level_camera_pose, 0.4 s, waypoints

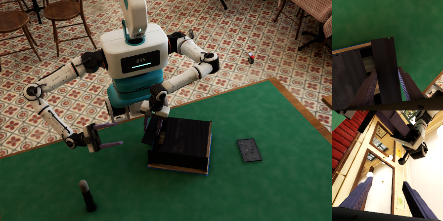R -239 1113 958, 88 -42 -20, -25 -79 57, 77. L -92 1221 1072, -16 99 0, -95 -16 25, 52. Base. Camera 2160, -1 71 70, 100 2 0
R440778489588458480475421557077 L477805518484599500405484525052 B500500500

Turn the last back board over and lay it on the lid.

R440778490589458480476421557077 L479814520500600496402501517042
